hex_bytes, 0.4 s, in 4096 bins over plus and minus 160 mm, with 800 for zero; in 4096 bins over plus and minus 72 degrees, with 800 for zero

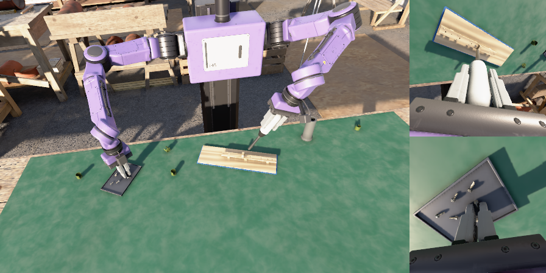R -365 763 623, 7 100 -7, 71 0 70, 9. L 186 578 658, -40 91 11, -91 -39 -14, 32. Base. Camera 779, -5 68 73, 100 7 0

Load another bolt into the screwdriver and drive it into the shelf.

8007FD8047FF801800EC4800800800800800800C4A800800800
